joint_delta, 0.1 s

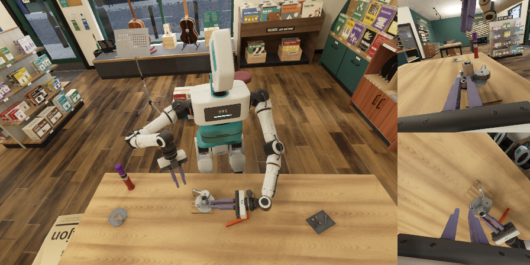R joints 66 60 -44 119 -98 102 -149, 452 -271 232, 29 11 -95, -34 94 0, 25. L joints 56 5 -67 38 139 -70 77, 516 -124 92, -20 -96 -18, -98 21 0, 15. Torso joints 329. Base. Camera 982 -147 1038, -74 0 -67, 9 99 -10

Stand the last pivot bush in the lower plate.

L500498501495500498498485 B500500500
